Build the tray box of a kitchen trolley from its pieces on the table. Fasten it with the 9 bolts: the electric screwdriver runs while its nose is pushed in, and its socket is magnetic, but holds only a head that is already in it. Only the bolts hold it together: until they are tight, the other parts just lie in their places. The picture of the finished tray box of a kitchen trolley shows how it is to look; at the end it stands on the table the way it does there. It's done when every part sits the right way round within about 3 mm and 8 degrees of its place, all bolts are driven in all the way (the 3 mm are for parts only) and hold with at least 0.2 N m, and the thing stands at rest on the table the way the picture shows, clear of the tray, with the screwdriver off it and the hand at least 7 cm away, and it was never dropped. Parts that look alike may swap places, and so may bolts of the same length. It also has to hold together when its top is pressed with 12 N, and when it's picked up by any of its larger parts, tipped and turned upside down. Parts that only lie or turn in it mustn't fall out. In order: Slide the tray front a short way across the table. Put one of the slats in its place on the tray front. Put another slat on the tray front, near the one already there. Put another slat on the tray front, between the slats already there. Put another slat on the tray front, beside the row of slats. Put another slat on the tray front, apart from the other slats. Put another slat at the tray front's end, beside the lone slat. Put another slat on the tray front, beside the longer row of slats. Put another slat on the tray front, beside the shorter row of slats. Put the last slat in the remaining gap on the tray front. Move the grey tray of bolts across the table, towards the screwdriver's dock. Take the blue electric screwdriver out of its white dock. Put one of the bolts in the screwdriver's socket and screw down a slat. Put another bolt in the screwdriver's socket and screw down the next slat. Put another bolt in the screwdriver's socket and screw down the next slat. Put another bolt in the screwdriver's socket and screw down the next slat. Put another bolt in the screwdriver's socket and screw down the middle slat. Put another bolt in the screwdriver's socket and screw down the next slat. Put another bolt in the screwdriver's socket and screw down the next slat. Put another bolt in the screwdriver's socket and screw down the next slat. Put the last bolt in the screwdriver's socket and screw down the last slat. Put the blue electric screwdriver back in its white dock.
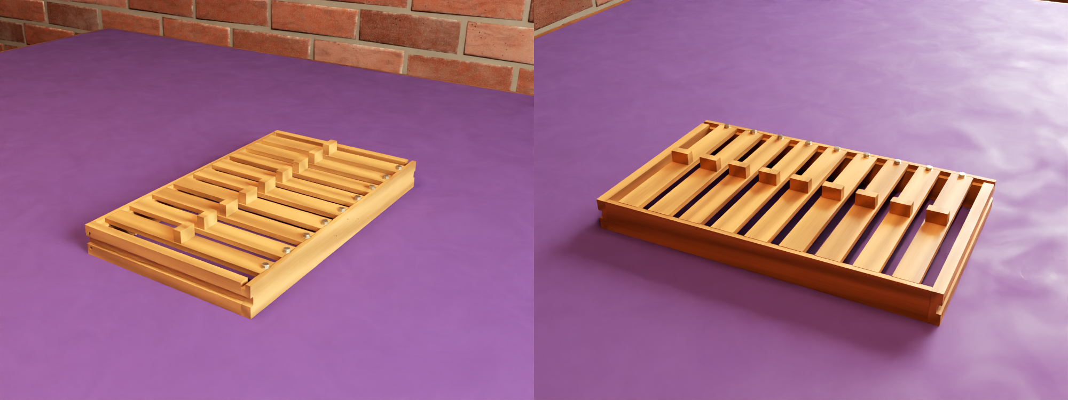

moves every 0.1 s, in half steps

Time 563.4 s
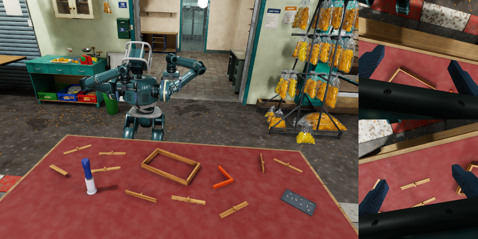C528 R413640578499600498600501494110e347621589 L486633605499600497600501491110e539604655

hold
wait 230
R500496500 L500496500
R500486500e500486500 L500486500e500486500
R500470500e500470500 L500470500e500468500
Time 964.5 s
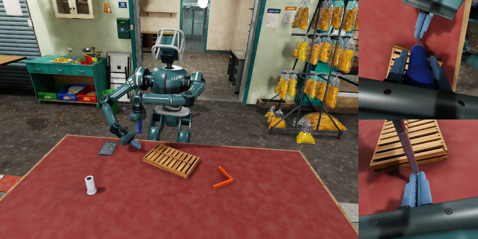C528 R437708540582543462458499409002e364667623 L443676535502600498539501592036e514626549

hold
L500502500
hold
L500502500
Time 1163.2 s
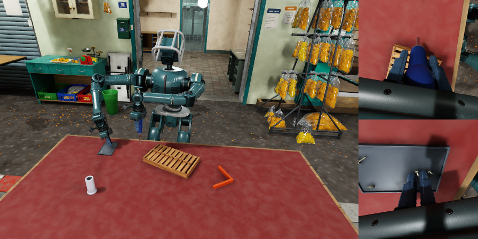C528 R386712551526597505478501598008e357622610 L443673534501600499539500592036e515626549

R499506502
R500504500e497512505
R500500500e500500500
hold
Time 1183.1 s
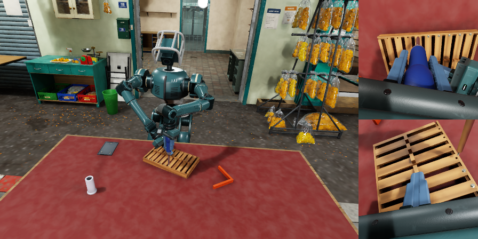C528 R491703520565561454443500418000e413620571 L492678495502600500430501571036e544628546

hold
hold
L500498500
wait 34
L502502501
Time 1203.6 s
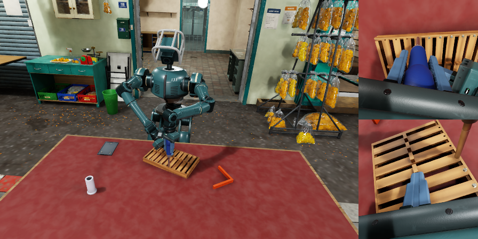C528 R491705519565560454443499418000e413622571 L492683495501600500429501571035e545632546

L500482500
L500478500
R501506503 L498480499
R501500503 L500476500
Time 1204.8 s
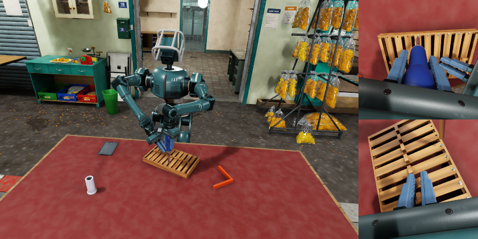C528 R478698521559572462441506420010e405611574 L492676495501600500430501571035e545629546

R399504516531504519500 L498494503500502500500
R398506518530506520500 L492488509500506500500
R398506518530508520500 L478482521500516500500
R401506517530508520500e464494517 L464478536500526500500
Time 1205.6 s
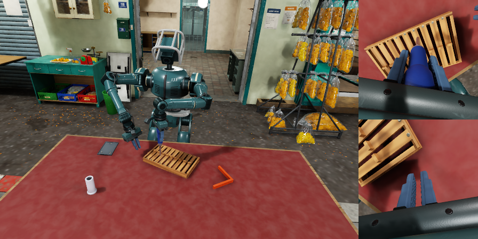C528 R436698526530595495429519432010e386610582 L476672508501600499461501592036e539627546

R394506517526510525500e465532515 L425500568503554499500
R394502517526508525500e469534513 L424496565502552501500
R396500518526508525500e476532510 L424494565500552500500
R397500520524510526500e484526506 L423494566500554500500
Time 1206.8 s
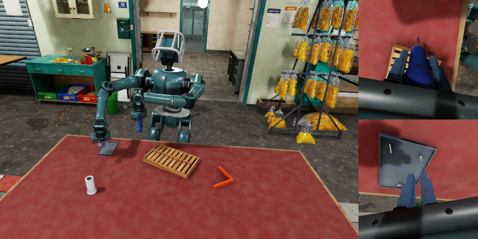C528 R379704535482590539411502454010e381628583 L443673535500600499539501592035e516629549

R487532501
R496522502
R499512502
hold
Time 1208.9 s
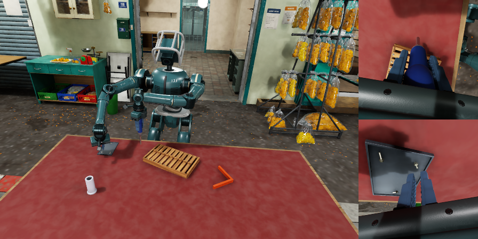C528 R378709535481590540411501454010e382631583 L443673535500600499539501592035e516629549

R500504500
R500508500
R500510500e500514500
R500510500
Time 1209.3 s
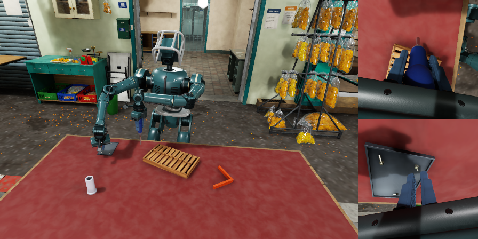C528 R378710535481590540411501454010e382633583 L443673535500600499539501592035e516628549

R497510501
R500510500
R500508500
R500506500
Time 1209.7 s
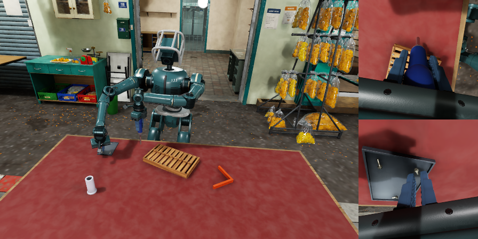C528 R377712535481590540411501454010e383634582 L443673535500600499539501592035e516628549

R500504500
R502504501
R500504500
R500500500
hold
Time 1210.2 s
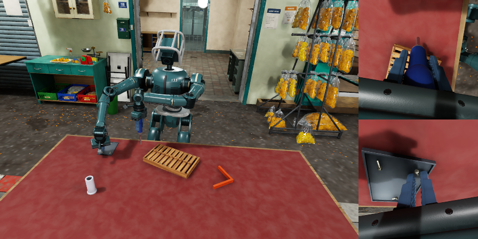C528 R378713535480590540411501454010e383635582 L443673535500600499539501592035e516628549

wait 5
R500500500500500500490
hold
hold
hold
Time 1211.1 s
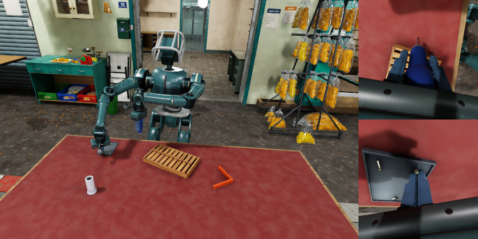C528 R378713535481590540411501454002e383635582 L443673535500600499539501592035e516628549

hold
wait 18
R500496500
R499488502
R502474501498500499500
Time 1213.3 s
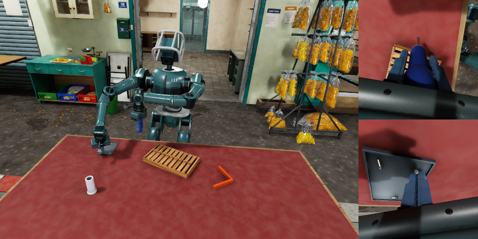C528 R378712535480590540411501454002e382634583 L443673535500600499539501592035e516628549

R508460503498498496500
R522452503495496487500
R537448503489492478500
R554458503484488467500
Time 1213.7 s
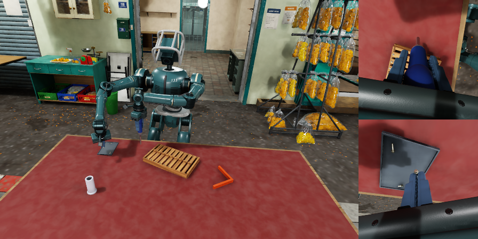C528 R381702536487593535413507451002e376627587 L443673535500600499539501592035e516628549

R571474502478484458500
R584486501471482451500
R589492505467480449500
R592496507463478451500
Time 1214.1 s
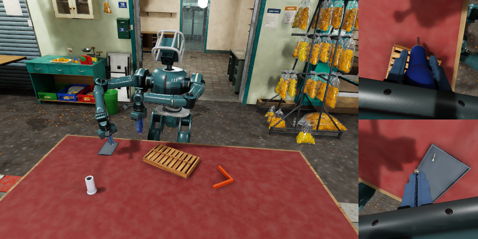C528 R397698537516597515426522437002e366625597 L443673535500600499539501592035e516628549

R593498505461480451500
R591496504457480454500e465528551
R588496502453482456500
R587500501452484457500
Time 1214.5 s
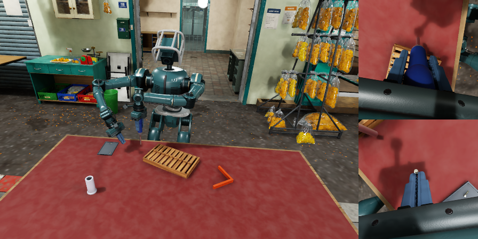C528 R414698540547588490445521419002e358631608 L443673535500600499539501592035e516628549

R585504502450484459500
R578512502453488466500
R568522503460492473500
R556530499472494481500
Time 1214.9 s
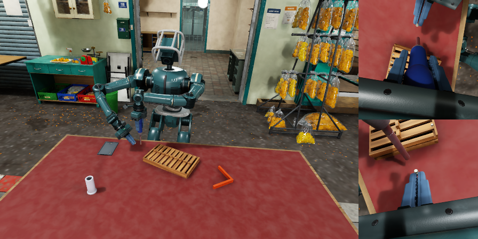C528 R430701541568567470456505410002e356643614 L443673535500600499539501592035e516628549

R544532496482496488500
R529524493490498493500
R518516495497500498500
R509508497
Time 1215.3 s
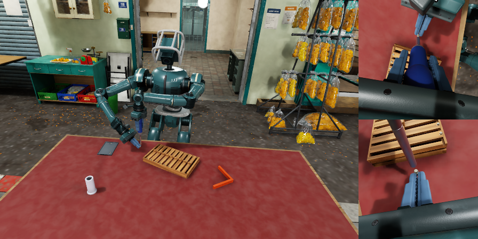C528 R436707540573559466458500409002e359650613 L443673535500600499539501592035e516628549

hold
hold
hold
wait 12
L500502500
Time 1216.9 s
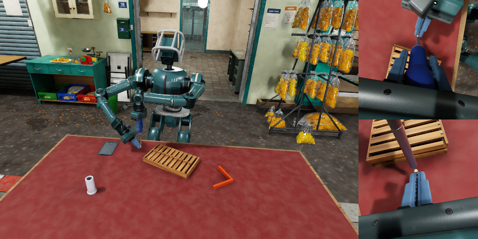C528 R437707540573560466458500409002e359650613 L443673535500600499539501592035e516628549

L497506501
L497510501
R500498500 L497506501
L500504500
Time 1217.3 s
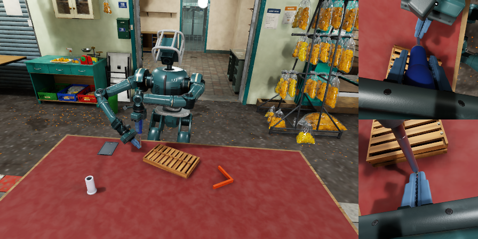C528 R437707540573560466458500409002e359650613 L443675535500600499539501592035e516629549

L500502500
L502502501
L500502500
hold
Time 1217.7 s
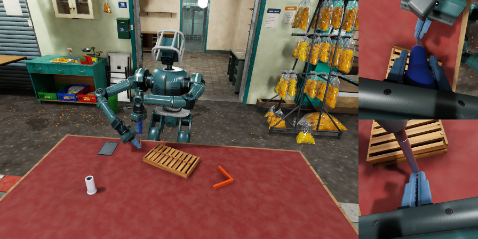C528 R437707540573560466458500409002e359650613 L443676535500600499539501592035e516629549

L500500500
L501502503
hold
L500502500
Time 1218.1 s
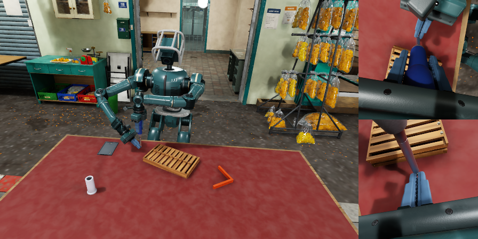C528 R437707540573560466458500409002e359650613 L443676535500600499539501592035e516630549

R500498500 L500496500
hold
hold
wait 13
L501500498
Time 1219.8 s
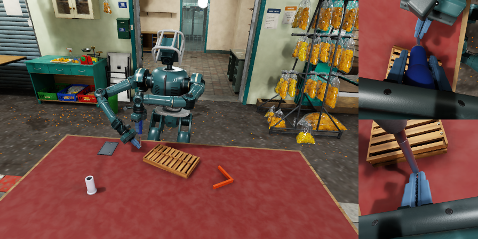C528 R437707540573560466458500409002e359650613 L443676535500600499539501592035e516630549

L501502496
L501504498
L504502505
L503502507
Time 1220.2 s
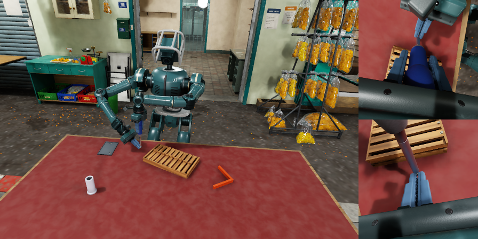C528 R437707540573560466458500409002e359650613 L443677535500600499539501592035e516630548

L496502499
L495502497
L503500499
L506500502
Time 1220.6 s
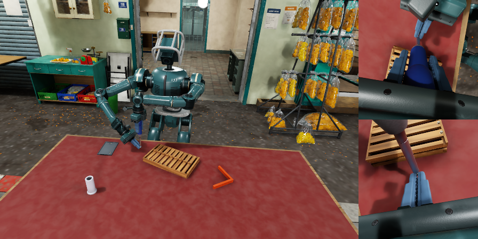C528 R437707540573560466458500409002e359650613 L443677535500600499539501592035e516630549

L501500503
L494502501
L498500499
L503500495
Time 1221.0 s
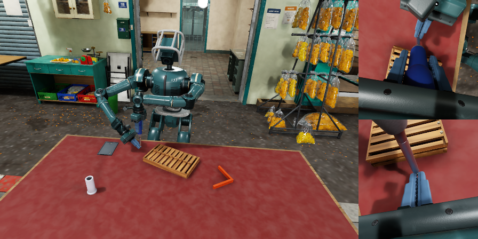C528 R437707540573560466458500409002e359650613 L443676535501600499539501592035e515630549

L504500498
L500502500
R499498502
hold
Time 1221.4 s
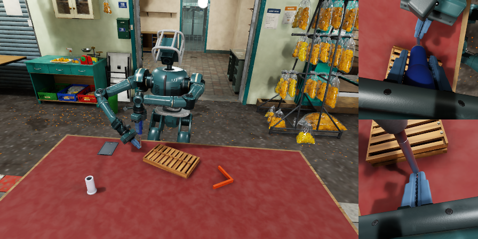C528 R437707540573560466458500409002e359650613 L443677535500600499539501592035e516630549

hold
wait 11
L500500500500496500500
L499500502500480500500
L501500503498466499500
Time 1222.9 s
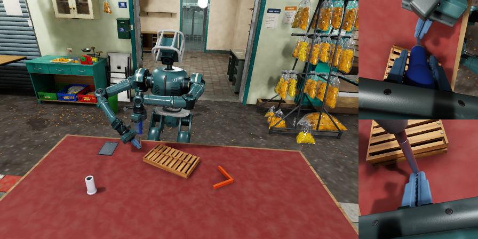C528 R437707540573560466458500409002e359650613 L443676535500600500533500594035e516630549

L498500503498462499500
L499500502500460500500
L500502500502460501500
L501500503502460501500
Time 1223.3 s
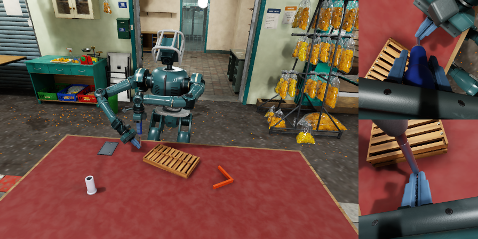C528 R437707540573560466458500409000e359650613 L443677536501600499504501600035e516630549

L501498503500460500500
L499496502500462500500
L500498500500462500500
L500498500502460501500
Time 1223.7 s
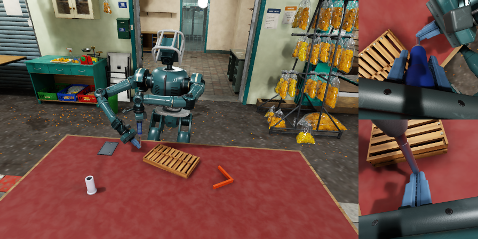C528 R437707540573560466458500409001e359650613 L443677537501600499475501597035e516630549

L499498502502460501500
L499498502502462501500
L499498502503462499500
L500498500501460498500
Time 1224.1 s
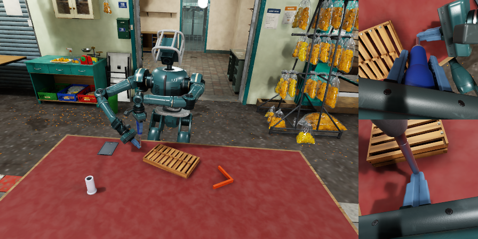C528 R437707540573560466458500409000e359650613 L443677537501600499448501585035e516630549

L500498500500460500500
L502498501502466501500
L502496501502480501500
L500496500
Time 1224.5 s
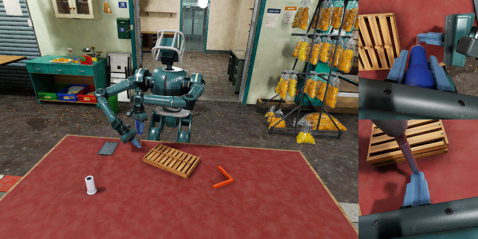C528 R437707540573559466458500409000e359650613 L443676538501600500429501571035e516630549

hold
hold
hold
hold
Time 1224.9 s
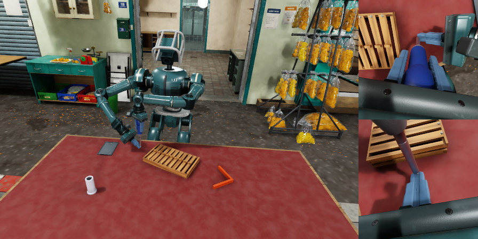C528 R437707540573560466458500409000e359650613 L443676538501600500429501570035e516630549

hold
hold
L502498501
L502496501
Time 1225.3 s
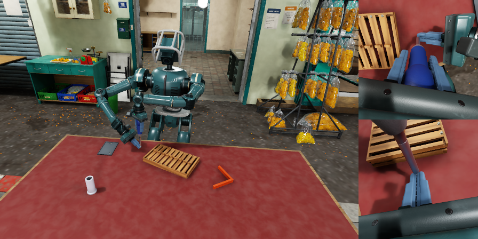C528 R437707540573560466458500409000e359650613 L443676538501600500429501571035e516630549

hold
hold
hold
hold
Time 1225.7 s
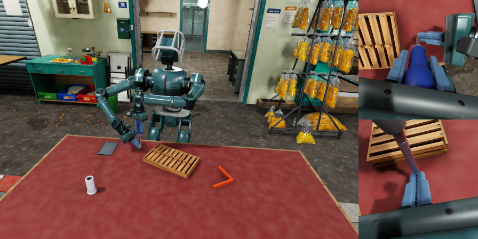C528 R437707540573560466458500409001e359650613 L443676538501600500429501571035e516630549

hold
hold
hold
L500496500
